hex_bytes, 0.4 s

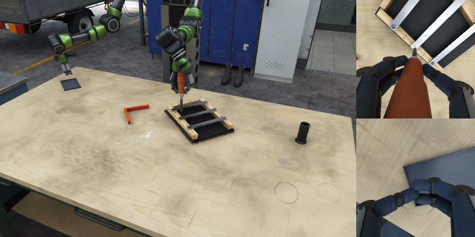R -675 715 1672, 12 99 7, 31 3 -95, 0, tips 0 -4 128, 12 4 130, -12 5 130. L 16 571 1150, -1 100 0, 90 0 -43, 19, tips 0 16 144, 12 -20 146, -12 -20 147. Base. Camera 764, 0 53 85, 100 0 0

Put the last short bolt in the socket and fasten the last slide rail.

7FC7FF7F7800800800FFF8008008008008008008008008008088007ED800800800F6C800800800800800800800800800800800800
